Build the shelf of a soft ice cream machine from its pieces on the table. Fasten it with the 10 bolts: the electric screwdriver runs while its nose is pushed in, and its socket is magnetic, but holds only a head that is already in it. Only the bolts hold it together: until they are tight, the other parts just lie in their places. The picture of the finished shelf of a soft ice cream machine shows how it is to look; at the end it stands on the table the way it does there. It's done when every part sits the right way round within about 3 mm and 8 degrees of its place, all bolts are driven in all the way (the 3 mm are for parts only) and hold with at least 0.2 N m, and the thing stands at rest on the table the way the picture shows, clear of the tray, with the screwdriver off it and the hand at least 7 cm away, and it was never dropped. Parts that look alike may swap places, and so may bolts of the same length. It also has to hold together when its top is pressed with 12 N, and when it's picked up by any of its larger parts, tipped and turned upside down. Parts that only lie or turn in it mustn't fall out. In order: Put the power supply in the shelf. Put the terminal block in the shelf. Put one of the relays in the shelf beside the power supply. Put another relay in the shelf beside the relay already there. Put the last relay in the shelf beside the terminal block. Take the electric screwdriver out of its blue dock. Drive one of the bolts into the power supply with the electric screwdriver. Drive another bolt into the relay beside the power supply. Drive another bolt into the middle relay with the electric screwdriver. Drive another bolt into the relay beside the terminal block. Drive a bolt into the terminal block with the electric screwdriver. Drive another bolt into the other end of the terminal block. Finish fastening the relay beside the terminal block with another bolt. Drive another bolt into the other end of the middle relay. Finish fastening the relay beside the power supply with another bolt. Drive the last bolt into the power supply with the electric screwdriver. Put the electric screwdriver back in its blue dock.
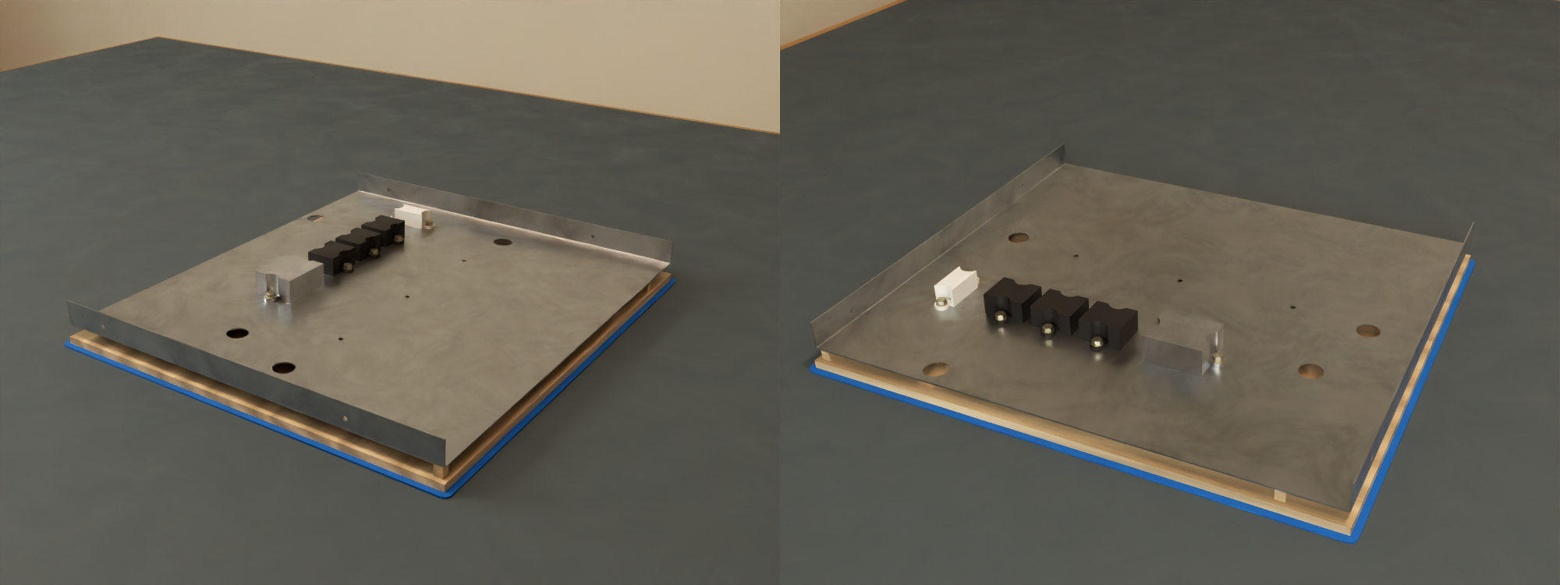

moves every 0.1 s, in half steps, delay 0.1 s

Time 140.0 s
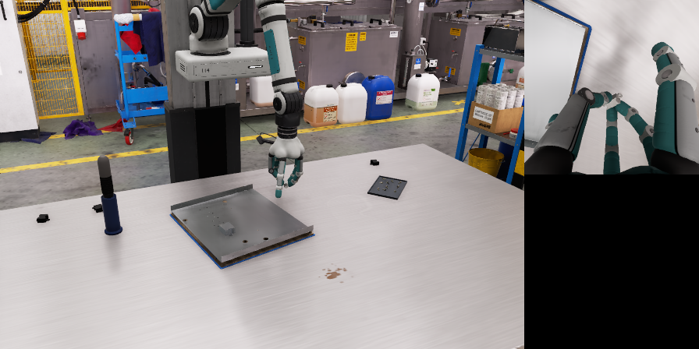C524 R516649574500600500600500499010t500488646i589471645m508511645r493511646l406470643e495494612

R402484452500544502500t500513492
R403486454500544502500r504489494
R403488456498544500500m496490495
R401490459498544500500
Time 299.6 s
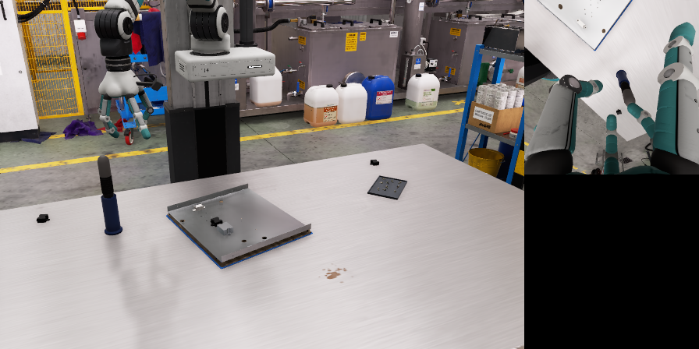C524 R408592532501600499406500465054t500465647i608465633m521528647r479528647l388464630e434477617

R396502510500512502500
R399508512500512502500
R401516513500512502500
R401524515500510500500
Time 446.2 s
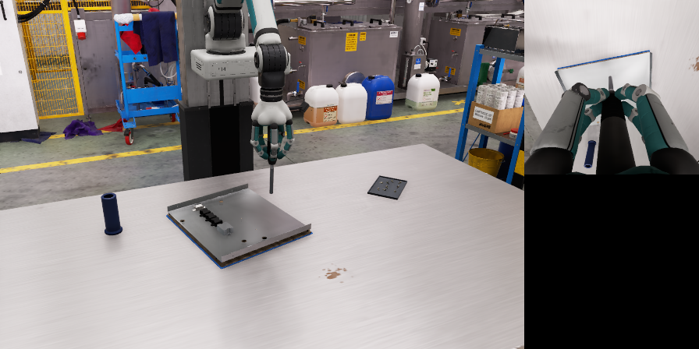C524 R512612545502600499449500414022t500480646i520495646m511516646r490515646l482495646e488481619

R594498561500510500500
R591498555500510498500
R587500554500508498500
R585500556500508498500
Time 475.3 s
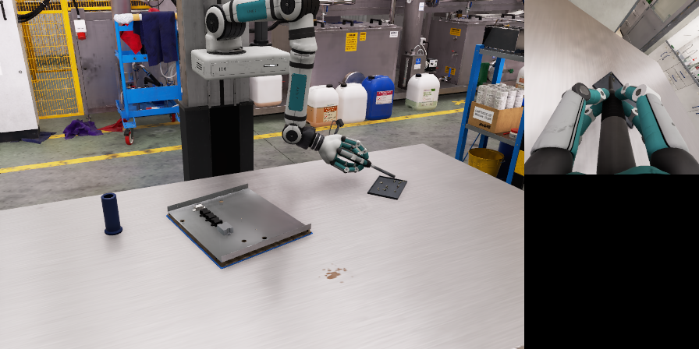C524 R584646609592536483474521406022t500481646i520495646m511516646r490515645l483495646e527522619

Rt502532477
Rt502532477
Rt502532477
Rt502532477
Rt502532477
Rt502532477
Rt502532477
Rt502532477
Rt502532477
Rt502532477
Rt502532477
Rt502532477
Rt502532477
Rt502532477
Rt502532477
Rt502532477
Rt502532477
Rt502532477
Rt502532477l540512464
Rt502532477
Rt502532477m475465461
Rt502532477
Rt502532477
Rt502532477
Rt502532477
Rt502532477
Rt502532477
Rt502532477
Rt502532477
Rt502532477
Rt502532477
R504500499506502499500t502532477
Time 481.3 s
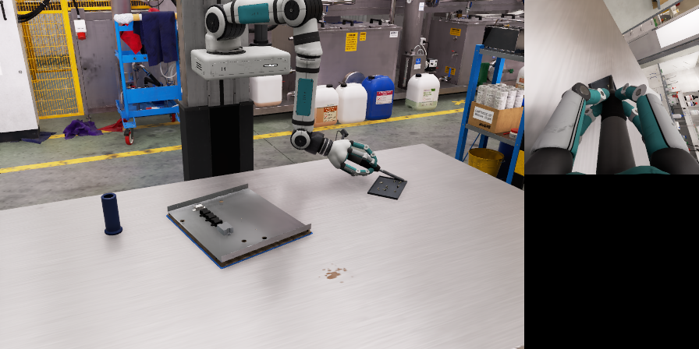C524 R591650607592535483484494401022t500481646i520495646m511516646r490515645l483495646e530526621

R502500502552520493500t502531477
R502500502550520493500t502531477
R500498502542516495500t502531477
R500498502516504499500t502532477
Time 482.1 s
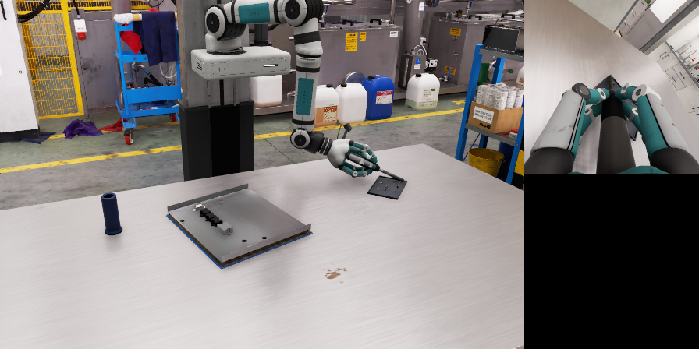C524 R591649608592535482474520406022t500481646i520495646m511516646r490515645l483495646e530526622

R470482503498498502500t502532477
R470482505t502532477
R474484505t502532477
R484490503t502532477
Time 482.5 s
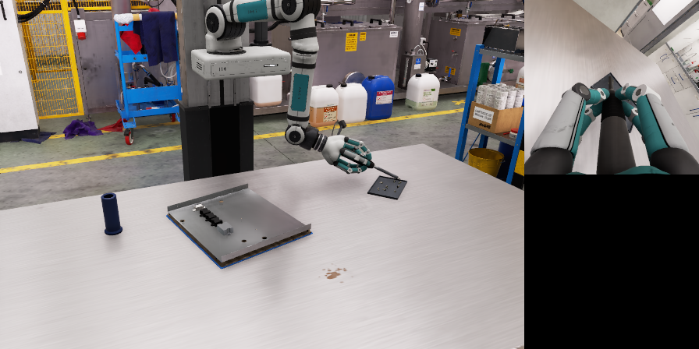C524 R586646608592536483475518405022t500481646i520495646m511516646r490515645l483495646e528522620

Rt502532477
Rt502532477
Rt502532477
Rt502532477
Rt502532476
Rt502532476
Rt502532476
Rt502532476r525467464
Rt502532476
Rt502532476
Rt502532476
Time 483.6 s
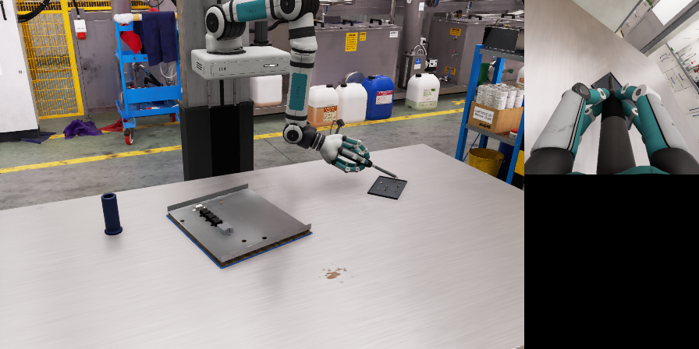C524 R585646608592536483475518405022t500481646i520495646m511516646r490515645l483495646e527521619

Rt502532476
Rt502532476l539513464
Rt502532476
Rt502532476
Rt502532476
Rt502531476
Rt502531476
Rt502532477
Rt502531477
Rt502531477i457510459
Rt502531477
Rt502531477
Rt502532477
Rt502532477
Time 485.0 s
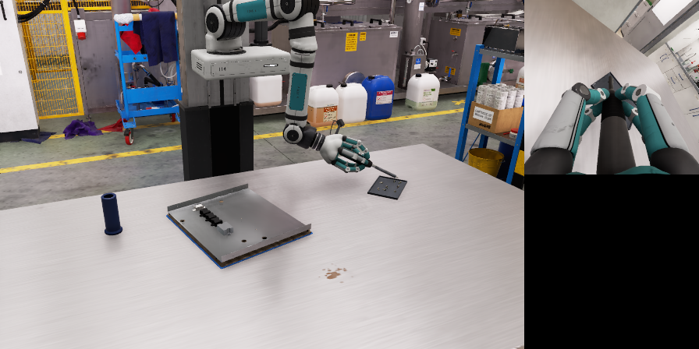C524 R585646608592536483475518405022t500481646i520495646m511516646r490515645l483495646e527521619

Rt502531477
Rt502531476
Rt502531476
Rt502531477
Rt502531477
Rt502531477
Rt502531477
Rt502531477
Rt502531477
Rt502531477
Rt502531477
Rt502531477
Rt502531477
Rt502531477
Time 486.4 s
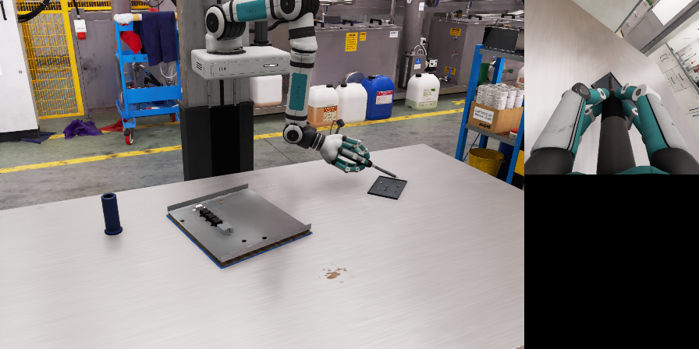C524 R585646608592536483475518405022t500481646i520495646m511516646r490515645l483495646e527521619

Rt502531477
Rt502531477
Rt502531477
Rt502531477
Rt502531477l539512465
Rt502531477
R494492499500502500500t502531477
R487482498500504502500t502531477
R474464492502506510500t502531477
R454446484503512518500t502531477
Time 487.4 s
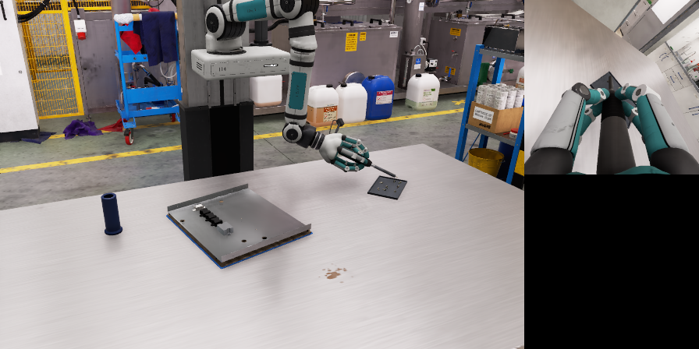C524 R584645608591537482474518405022t500481646i520495646m511516646r490515645l483495646e526520619

R439438474504518524500t502531477
R427438468505522530500t502531477
R425442465508526531500t502531477
R426448460509528529500t502531477
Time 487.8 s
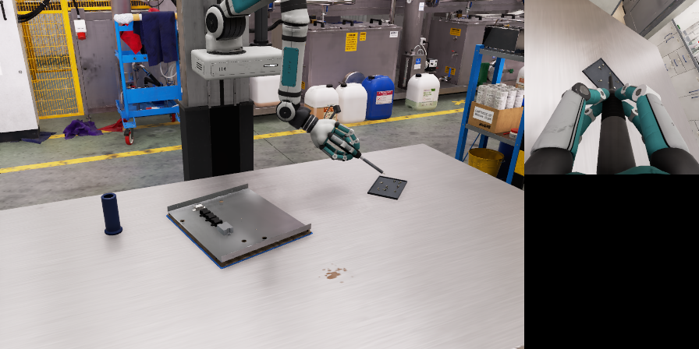C524 R572633603581552473460515410022t500481646i520495646m511516646r490515645l483495646e518499622

R423454457509530529500t502531477
R419458455511530527500t502531477l539513465
R417464454511532527500t502531477
R416470452512534524500t502531477i456511459
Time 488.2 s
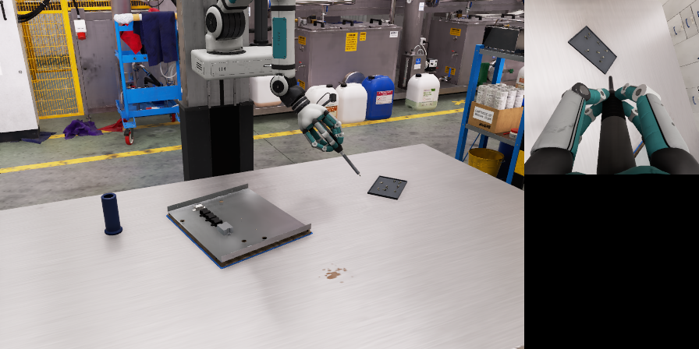C524 R555624594562569462439511421022t500481646i520495646m511516646r490515645l483495646e506480630

R420474449514536522500t502531477
R421476445516536520500t502531477
R425478442515534518500t502531477
R424480440515532518500t502531477
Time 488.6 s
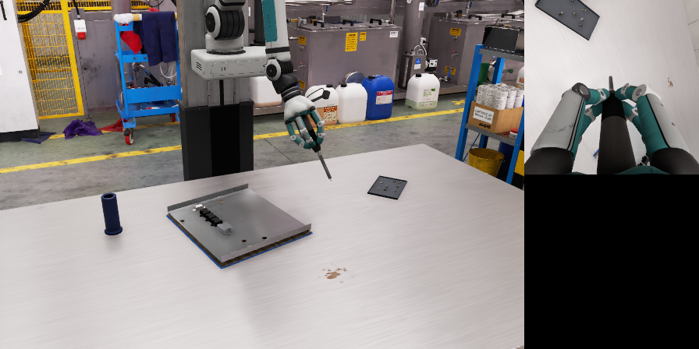C524 R536619581537583458419507442022t500481646i520495646m511516646r490515645l483495646e494470635

R422484441515528518500t502531477
R419484435513526516500t502531477
R424486436513522514500t502531477
R435488444512518512500t502531477
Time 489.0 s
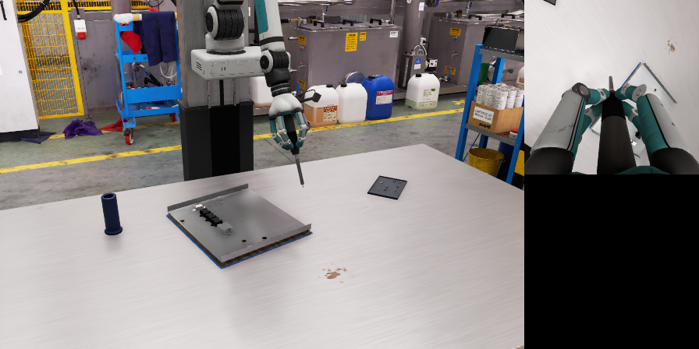C524 R519616568519590461408502460022t500481646i520495646m511516646r490515645l483495646e488469634

R440490448512516512500t502531477
R435492442512520512500t502531477
R428494436514524512500t502531477
R423498432516528507500t502531477
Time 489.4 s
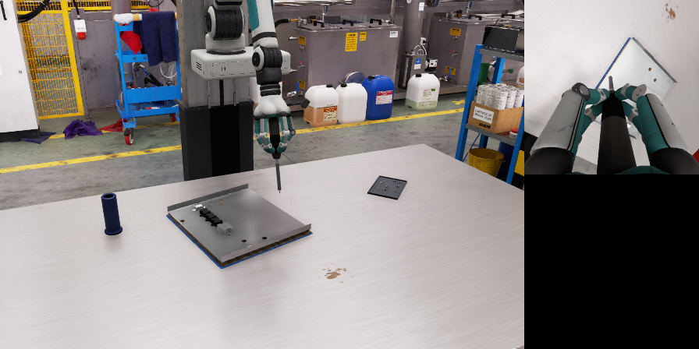C524 R506616557507595469404498473021t500481646i520495646m511516646r490515645l483495646e484472629

R421498431515530505500t502531477m476463460
R419500431515532503500t502531477
R419500433514534502500t502531477
R419502435514534500500t502531477
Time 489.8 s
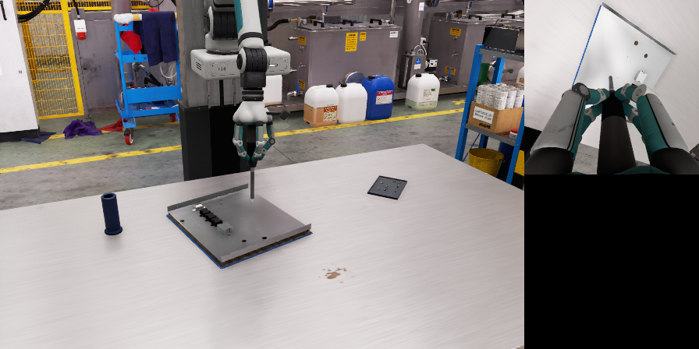C524 R491616544498598479400497492021t500481646i520495646m511516646r490515645l483495646e479477622

R420502437514532498500t502531477
R423508443513530496500t502531477
R430516449511528496500t502531477
R447518463508522497500t502531477
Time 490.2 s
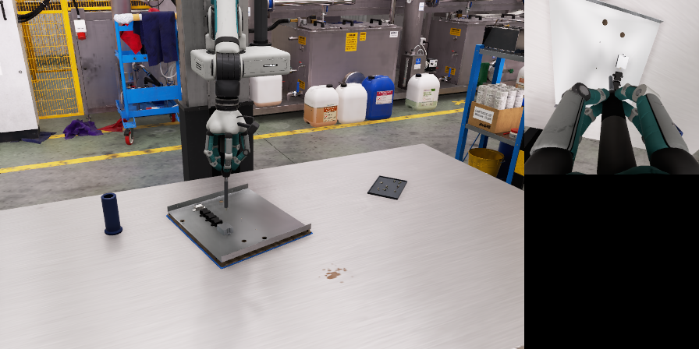C524 R473618529497600492402499518021t500481646i520495646m511516646r490515645l483495646e470489609

R465516476504514497500t502531477
R482508489502506500500t502531477
Rt502531477
R500498502t502531477
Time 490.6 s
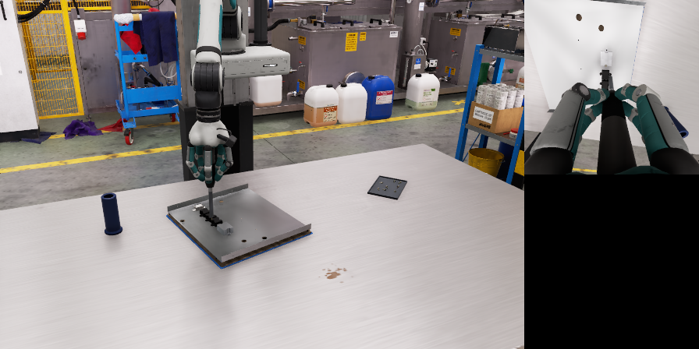C524 R466622525498600496404499527021t500481646i520495646m511516646r490515645l483495646e467494606

Rt502531477
Rt502531477
Rt502531477
Rt502531477
Rt502531477
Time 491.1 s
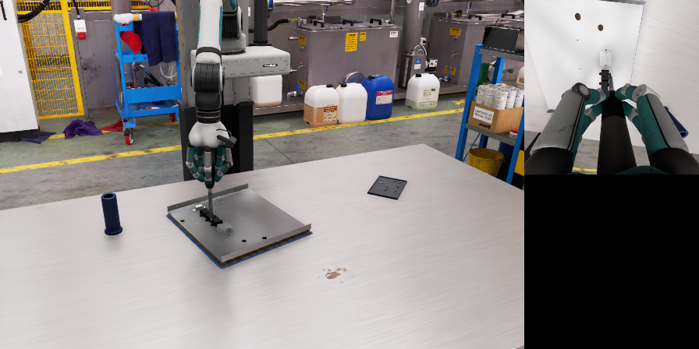C524 R466622525498600496404499527021t500481646i520495646m511516646r490515645l483495646e467494606

Rt502531477
Rt502531477l538513465
Rt502531477
Rt502531477
Rt502531477
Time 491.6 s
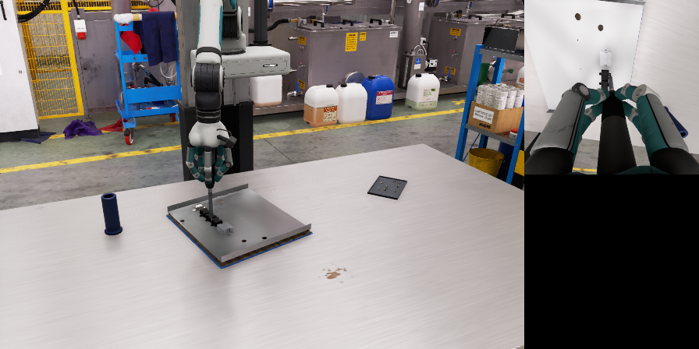C524 R466622525498600496404499527021t500481646i520495646m511516646r490515645l483495646e467494606

Rt502531477
Rt502531477
Rt502531477
Rt502531477
Rt502531477
Rt502531477
Rt502531477
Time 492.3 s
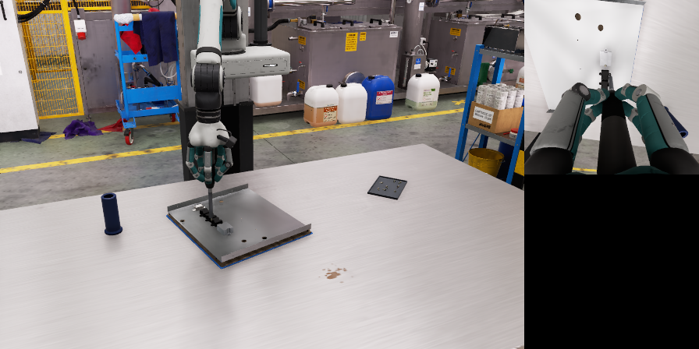C524 R466622525498600496404499527021t500481646i520495646m511516646r490515645l483495646e467494606

Rt502531477
R500500502t502531478
R501504504500500498500t502531478
R501510504t502531477
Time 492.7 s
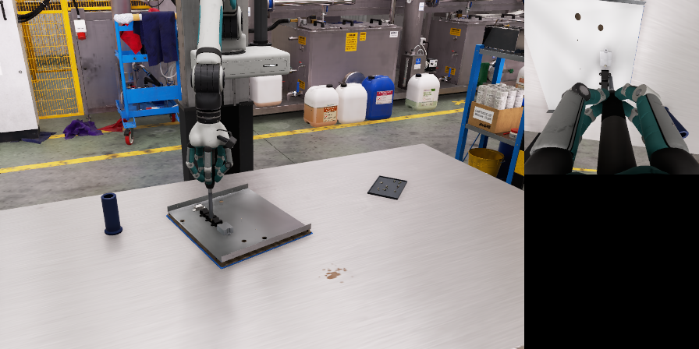C524 R466623525498600496404499527021t500481646i520495646m511516646r490515645l483495646e467495606

R498512502t502531477
R500510500t502531477
R500506500t502531477
Rt502531478l538512466
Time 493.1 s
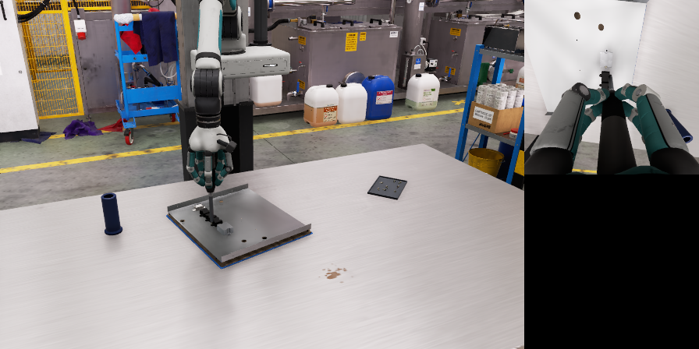C524 R466625525499600496404500527021t500481646i520495646m511516646r490515645l483495646e467496605

R500498502t502531478
R500498502t502531477
Rt502531477
Rt502531477
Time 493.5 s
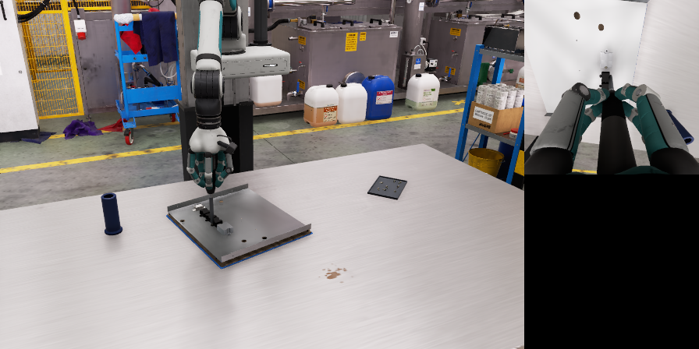C524 R466626525499600496404500527021t500481646i520495646m511516646r490515645l483495646e467497605

R500496502t502531477
Rt502531478
Rt502531477
R500498502t502531478
R499504504t502531478
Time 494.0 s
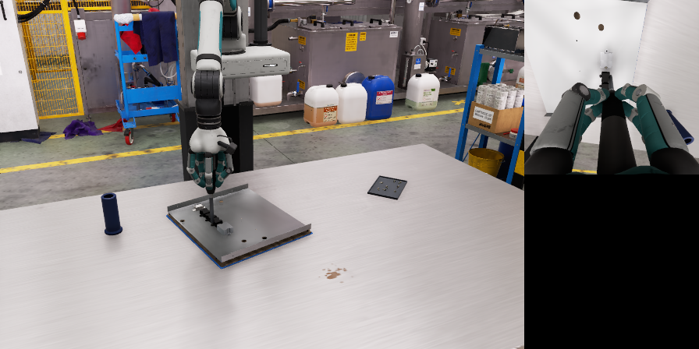C524 R466626525499600496404500527021t500481646i520495646m511516646r490515645l483495646e467497605

R499510504t502531477
R500512502t502531477
R500514502t502531477
R501510504t502531478
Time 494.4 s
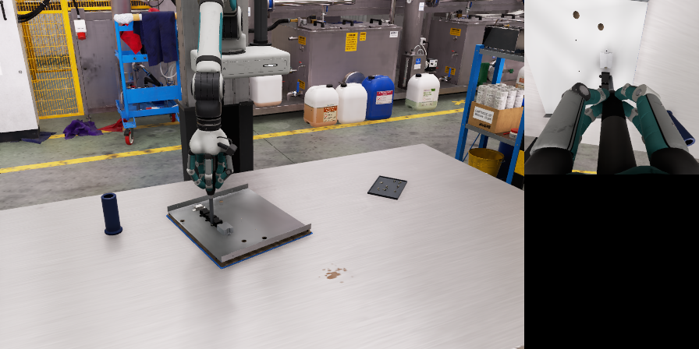C524 R466627525498600496404500527021t500481646i520495646m511516646r490515645l483495646e467498604

R501510506t502531478
R499510506t502531477i456510459
R497510507t502531477
R497510505t502531478i457510460
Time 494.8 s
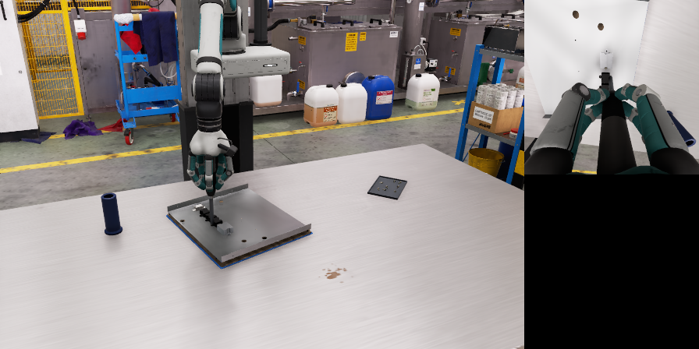C524 R466628525498600496404499527021t500481646i520495646m511516646r490515645l483495646e467498604

R498510502t502531478r524468465
Rt502531478
R501512504t502531478i456511459
Rt502531478
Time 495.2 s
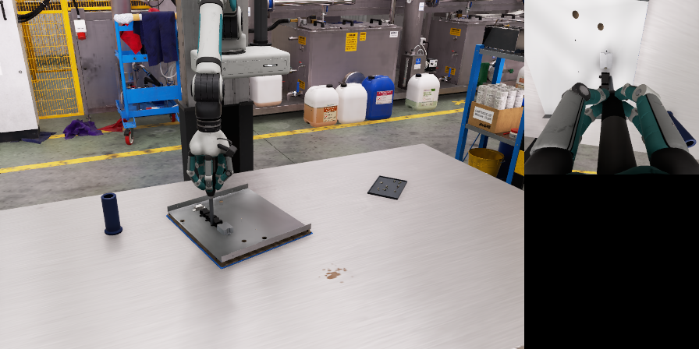C524 R466628525499600496404500527021t500481646i520495646m511516646r490515645l483495646e467498604

Rt502531478
Rt502531478
Rt503531478
Rt503530479i458510463m477465463r524468467l537512468
